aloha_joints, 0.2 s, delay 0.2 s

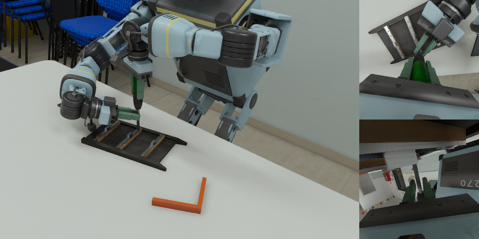R joints 90 11 -69 55 -46 98 -98, 455 21 837, -76 62 -21, -63 -78 0, 19. L joints 132 18 -95 102 101 -87 64, 454 25 921, -2 1 -100, -33 -94 0, 31. Torso joints 354. Base. Camera 1242 784 1461, -70 -51 -50, -63 77 8
[2.298, 0.309, -1.659, 1.781, 1.757, -1.512, 1.120, 0.28, 1.576, 0.188, -1.200, 0.968, -0.802, 1.718, -1.706, 0.17, 0.354, 0.000, 0.000, 0.000]

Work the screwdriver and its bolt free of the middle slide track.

[2.299, 0.313, -1.658, 1.794, 1.738, -1.495, 1.130, 0.00, 1.548, 0.240, -1.183, 1.059, -0.802, 1.632, -1.663, 0.17, 0.354, 0.000, 0.000, 0.000]
